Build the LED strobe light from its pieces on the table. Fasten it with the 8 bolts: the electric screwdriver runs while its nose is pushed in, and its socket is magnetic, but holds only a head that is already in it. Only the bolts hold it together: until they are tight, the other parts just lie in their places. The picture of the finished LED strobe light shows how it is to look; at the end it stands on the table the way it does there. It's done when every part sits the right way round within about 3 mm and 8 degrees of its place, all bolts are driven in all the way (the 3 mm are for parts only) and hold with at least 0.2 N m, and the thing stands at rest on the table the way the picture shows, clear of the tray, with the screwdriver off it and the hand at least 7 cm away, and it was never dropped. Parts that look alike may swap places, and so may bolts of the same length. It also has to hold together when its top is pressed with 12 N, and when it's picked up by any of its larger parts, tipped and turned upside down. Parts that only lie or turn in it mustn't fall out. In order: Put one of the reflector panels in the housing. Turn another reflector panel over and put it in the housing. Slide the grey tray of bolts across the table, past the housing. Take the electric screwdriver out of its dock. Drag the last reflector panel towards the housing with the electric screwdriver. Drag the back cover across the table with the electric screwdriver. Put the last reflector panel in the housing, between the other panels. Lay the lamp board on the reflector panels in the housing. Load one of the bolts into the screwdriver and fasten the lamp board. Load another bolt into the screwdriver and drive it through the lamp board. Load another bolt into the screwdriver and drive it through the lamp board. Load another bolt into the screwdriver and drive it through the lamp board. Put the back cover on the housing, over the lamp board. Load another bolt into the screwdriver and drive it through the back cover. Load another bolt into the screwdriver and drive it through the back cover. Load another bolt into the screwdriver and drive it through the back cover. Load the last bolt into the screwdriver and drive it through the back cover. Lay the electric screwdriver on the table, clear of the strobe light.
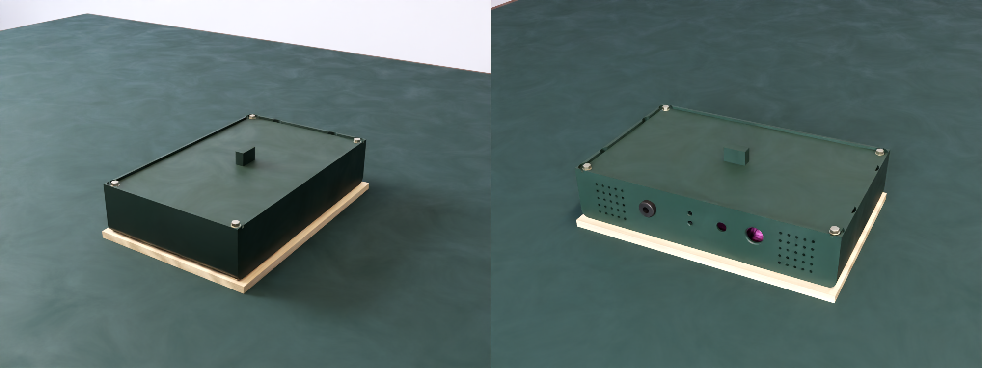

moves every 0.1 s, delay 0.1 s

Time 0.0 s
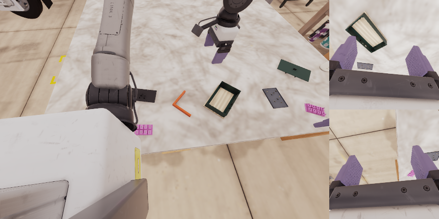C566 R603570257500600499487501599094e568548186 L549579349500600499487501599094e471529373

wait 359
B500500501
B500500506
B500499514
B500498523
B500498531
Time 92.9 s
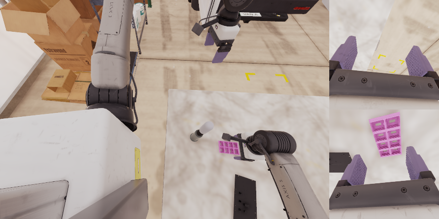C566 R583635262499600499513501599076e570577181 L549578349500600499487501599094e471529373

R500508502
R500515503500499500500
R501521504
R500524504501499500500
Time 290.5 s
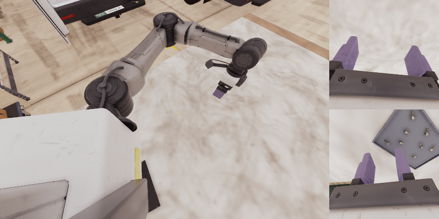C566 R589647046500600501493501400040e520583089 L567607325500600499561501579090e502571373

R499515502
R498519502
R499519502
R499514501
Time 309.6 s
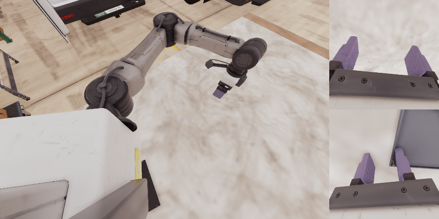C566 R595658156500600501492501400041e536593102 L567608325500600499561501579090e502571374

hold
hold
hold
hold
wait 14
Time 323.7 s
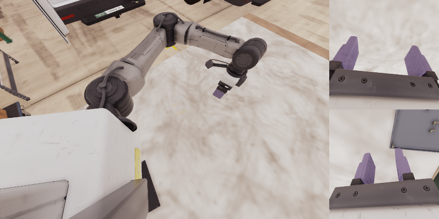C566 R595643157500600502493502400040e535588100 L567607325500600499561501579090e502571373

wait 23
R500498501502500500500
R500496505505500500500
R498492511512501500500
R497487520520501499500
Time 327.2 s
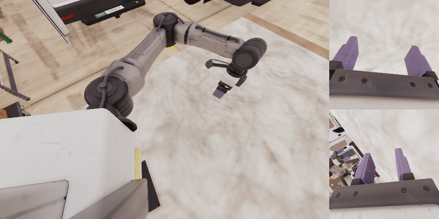C566 R597617176517558580484581444040e523589092 L567607325500600499561501579090e502571373

R520453492528519495500
R522455484526521495500
R523457476524523496500
R524460470522525498500
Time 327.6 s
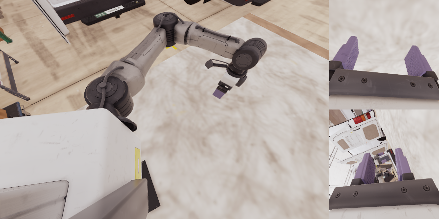C566 R606598171544523587480597485040e516588088 L567607325500600499561501579090e502571373

R523464464520526500500
R522468459518527502500
R519475460515525504500
R512483468510519504500
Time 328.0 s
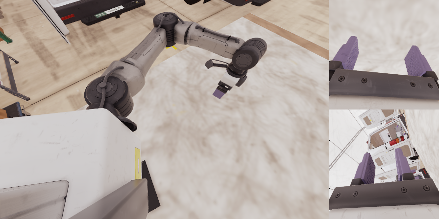C566 R615583155575502567480596520040e510584085 L567607325500600499561501579090e502571373

R507490474507515504500
R505493476506514504500
R505494474506515505500
R504497471506516507500
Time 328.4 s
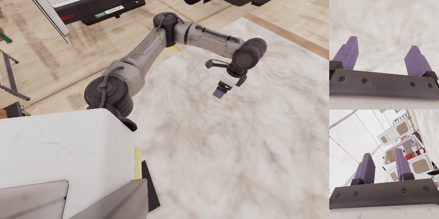C566 R619579142589501545480591537040e505572082 L567607325500600499561501579090e502571373

R502500469505517509500
R500503468505517511500
R497506463505519515500
R492510458505522520500
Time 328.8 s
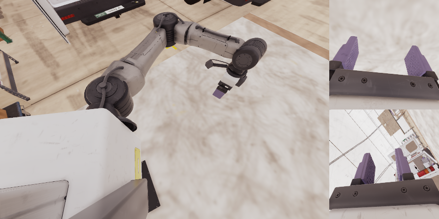C566 R619579130596511524478585547040e502569081 L567607325500600499561501579090e502571373

R484515461505521524500
R477519468504519527500
R471520474503516529500
R467519481502512531500
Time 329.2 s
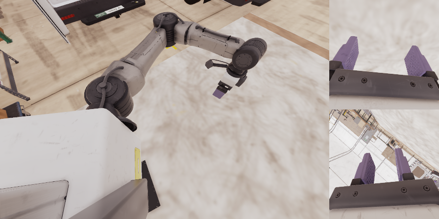C566 R610586114589545498465572560040e496568080 L567607325500600499561501579090e502571373

R460517488502508532500
R454515494502505533500
R450512500502502533500
R447507504503500533500
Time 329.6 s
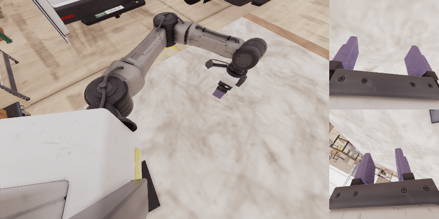C566 R589593110553585492440544567040e492567079 L567607325500600499561501579090e502571373

R447501508503497533500
R449497510503495532500
R457495509503494527500
R466496508502495520500
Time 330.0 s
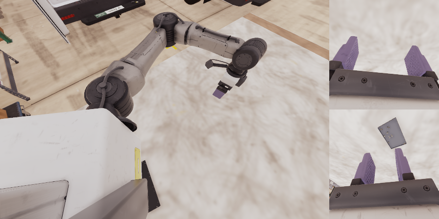C566 R569593113515599498424513564040e491566079 L567607325500600499561501579090e502571373

R480498505501498512500
R492500502500500506500
R499500501
hold
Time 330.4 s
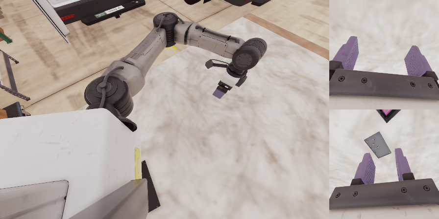C566 R562592115500600499421500561040e492566079 L567607325499600499561501579090e502571373

hold
hold
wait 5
R501501502
R503503506
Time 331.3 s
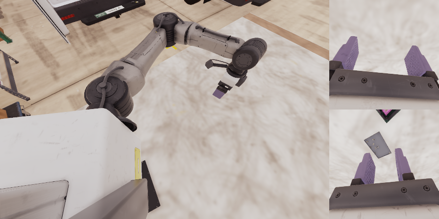C566 R562592115500600499421500561040e492566079 L567607325500600499561501579090e502571373

R506507514
R510510522
R513513529
R516515535
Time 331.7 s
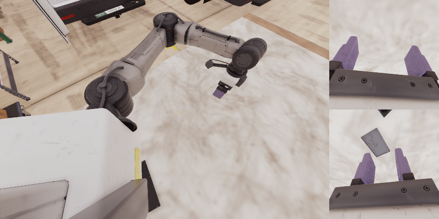C566 R565595122500600499421500561040e497566080 L567607325499600499561501579090e502571373

R517516537
R518517538501500500500
R517518537
R517519537
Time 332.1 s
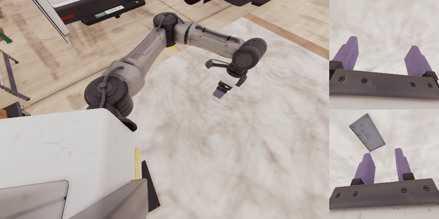C566 R572602138500600499421500561040e511568084 L567607325499600499561501579090e502571373

R516519538e535504517
R517518538
R517516537
R516515536
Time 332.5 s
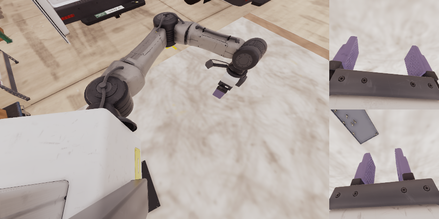C566 R579610154500600499421500561040e526570091 L567607325499600499561501579090e502571373

R513513532
R510511526
R507507516
R503504508
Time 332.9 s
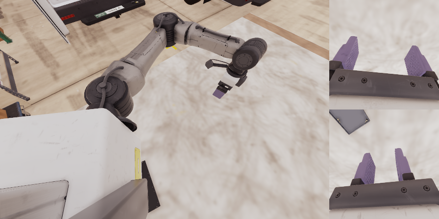C565 R585615167500600499421500561040e538574100 L567607325500600499561501579090e502571373

hold
hold
hold
hold
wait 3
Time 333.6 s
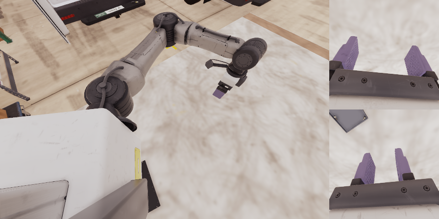C566 R585616168500600499421500561040e539574101 L567607325500600499561501579090e502571373

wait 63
R501499500 L500499500
R501496500e501494500 L500496500
R500491500 L500491500e500490500
R499485500 L500486500e500482500
R500481500e500482501 L501480500e500477500
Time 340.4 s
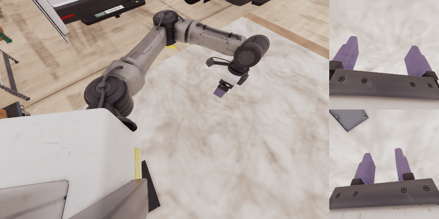C566 R585614168500600499421500561040e539573101 L567605325500600499561501579090e502571374

R500479500e500480501 L500479500e500478500
R500474500e500474501 L500474500e500474500
R500471500e500470501 L500471500e500471500
R501468500e500468501 L500468500e500467500
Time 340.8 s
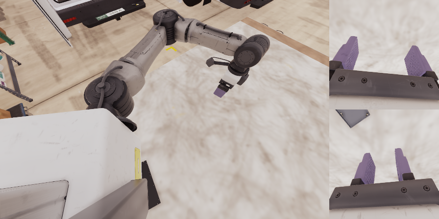C566 R585613168500600499421500561040e539573101 L567605325500600499561501579090e502570373

R500465500e500465501 L500465500e500465500
R500464500e500463501 L500464500e500464500
R500463500e500462501 L500463500e500462500
R500462500e500462501 L500462500e500462500
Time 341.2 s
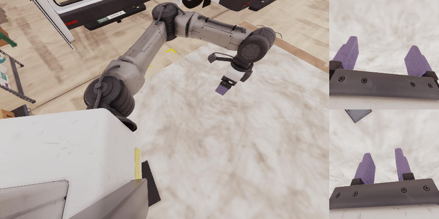C566 R585608168500600499421500561040e539568101 L567599325499600499561501579090e502565373

R500462500e500463501 L500462500e500462501
R500463500e500463501 L500464500e501463501
R500465500e501465500 L500465500e501465501
R500467500e501467500 L500467500e502467502
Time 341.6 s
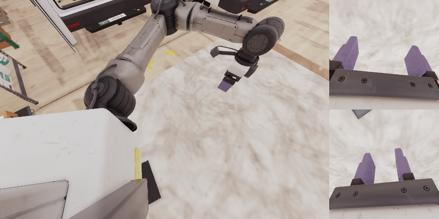C566 R585601168500600499421500561040e539559101 L567593325500600499562501579090e501556373

R500471500e501470500 L500470500e502469502
R500474500e502473500 L500473500e502472503
R500477500e502476499 L500477500e502476503
R500481500e502481499 L500482500e502481503
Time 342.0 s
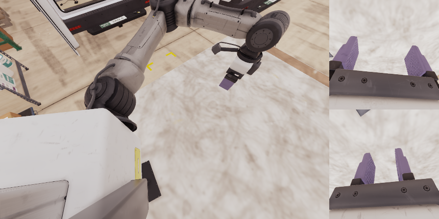C566 R585599168500600499421500561040e539559101 L567591325499600499562501579090e501556373

R500486500e502486499 L500486500e502485503
R500491500 L500491500
R500495500 L500495500
hold
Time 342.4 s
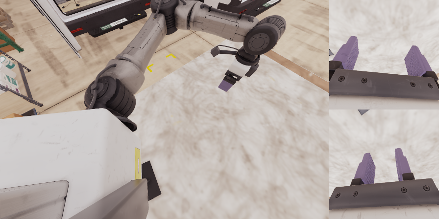C565 R585602168500600499421500561040e539560101 L567593325499600499561501579090e502556373

hold
hold
hold
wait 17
L499502497500500501500
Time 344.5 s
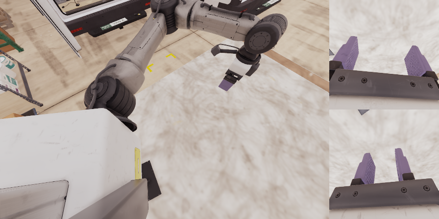C566 R585601168500600499421500561040e539559101 L567592325500600499561501579090e502556373

L496505493501499503503
L492512485503498506500
L487519475504497509496
L482524468505497512500
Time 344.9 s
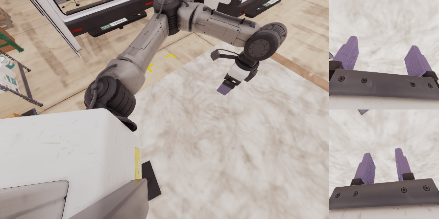C565 R585601168500600499421500561040e539559101 L565596320493600502560503580090e504557372

L478527466505496513494
L474528467505496514504
L471527467505496514505e525506484
L470526468505496514500
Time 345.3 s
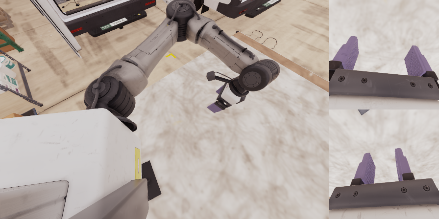C566 R585601168500600499421500561040e539559101 L555608306473596509554507584090e514559366

L469525470505496513505
L468525472505496513507
L466524472505496513505
L464524472505496512500
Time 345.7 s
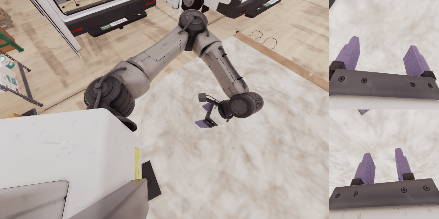C566 R585601168500600499421500561040e539559101 L539620292452587515546510588080e527566357

L463524474505496512500e519516482
L463523476504496512500
L462521476504496512496
L461520477504496511500
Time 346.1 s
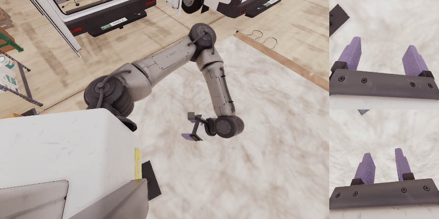C566 R585600168500600499421500561040e539559101 L525628282439577518540511591076e533570351

L460521478504497511500
L459520480504497511500
L459518480504496511500
L458518480504496510500
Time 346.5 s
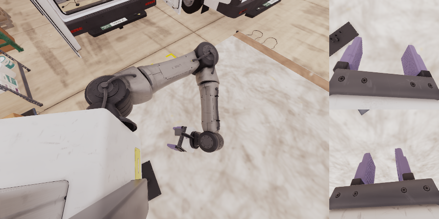C566 R585600168500600499421500561040e539559101 L508637273426565519534511593076e538582343

L459518480504497510496e506530478
L458519481503497510500
L457519481503497510495
L456518482504497509500
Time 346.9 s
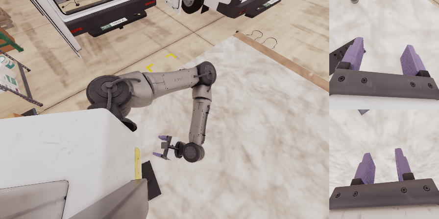C566 R585601168500600499421500561040e539559101 L489645265417552519528510595070e540596334

L456518482504497509500
R500500500 L456517483503497509500
L455516484503497509500
L455515484503497509500
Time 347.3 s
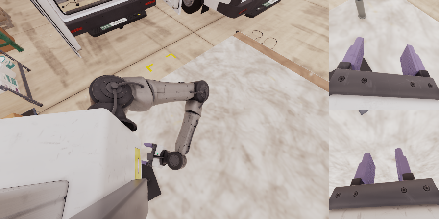C566 R585601168500600499421500561040e539559101 L470653257410539518523508597071e538613324

L456515484503497508496
L456516485503497508500e481532480
L456516486504497508495
L455515487504497508505
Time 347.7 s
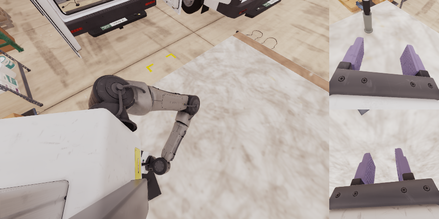C566 R585601168500600499421500561040e539559101 L451660251405526516518505598071e530628315

L454515488503497508500
L454515488503497508500
L454515488503497508500
L455513489503498507500e462527490
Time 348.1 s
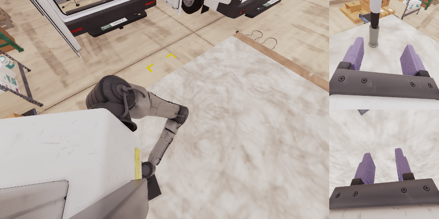C566 R585601168500600499421500561040e539559101 L431667245402513514514502599069e518642308

L457512491502498505500e456526497
L462509495501498503500e458521501
L469506499501499502500e466515504
L480504501e475509505
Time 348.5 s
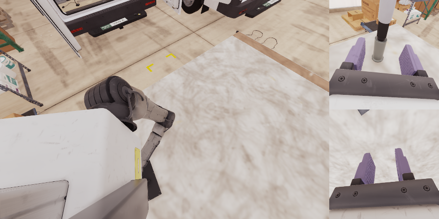C566 R585601168500600499421500561040e539559101 L413671242401505511511500599066e500653306

L491502501500500500503e483505506
L497501501
hold
L500500500500500500497
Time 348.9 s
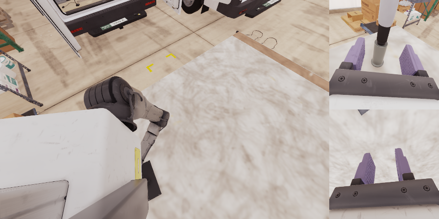C566 R585601168500600499421500561040e539559101 L409672242401505511511500599069e492655308

hold
hold
hold
hold
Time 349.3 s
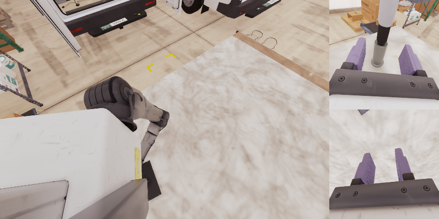C566 R585601168500600499421500561040e539559101 L409672242401505511511500599064e492655308

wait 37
L498500500
L493500500
L485501501500500499500
L478502502500500498500e484504501
L474502503499500498500e475506504
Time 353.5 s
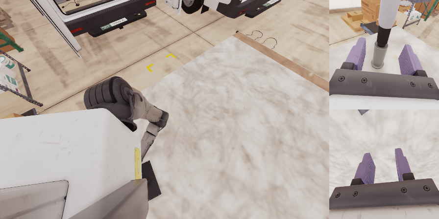C566 R585601168500600499421500561040e539559101 L406672243401505511511500599064e490656307

L472503503e472506505
L473503503500500498500e474505503
L476503502e473503505
L480502502
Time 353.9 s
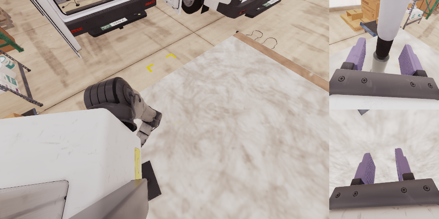C566 R585601168500600499421500561040e539559101 L395673244401508511511500599064e479658309

L484501502e483501504
L490501501
L495501501
L498501500
